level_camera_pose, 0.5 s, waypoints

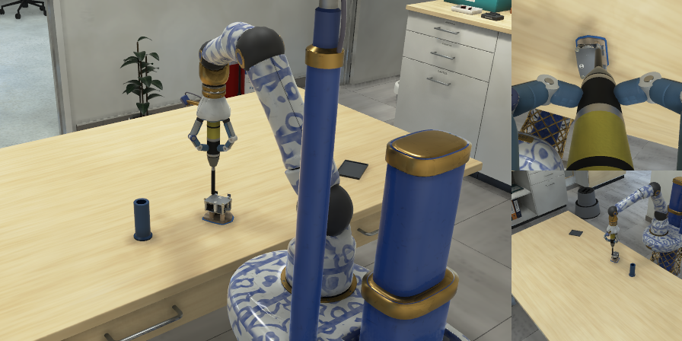R -90 689 1558, -1 100 0, 87 0 49, 29, tips 0 -21 132, 22 12 132, -18 10 132. Base. Camera 884, 1 43 90, 100 -3 0
R478672640499600500587500549029t500500500i500500500m500500500 B500500500

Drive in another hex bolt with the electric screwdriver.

R478672639500600500587500549014t500514491i480488486m519489484
